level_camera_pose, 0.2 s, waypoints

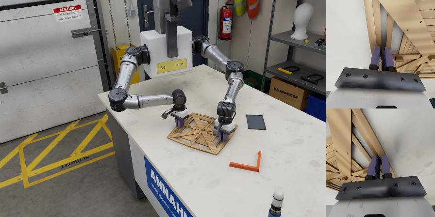R 43 870 1295, 0 100 1, -68 0 73, 10. L 268 871 1146, 0 100 0, -69 0 73, 10. Base. Camera 896, -3 51 86, 100 6 0
R511718574500600501432500573010 L567718537500600500431500573010 B500500500

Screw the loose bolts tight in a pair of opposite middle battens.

R512717573500600501409500542016 L568717536500600501409500542016
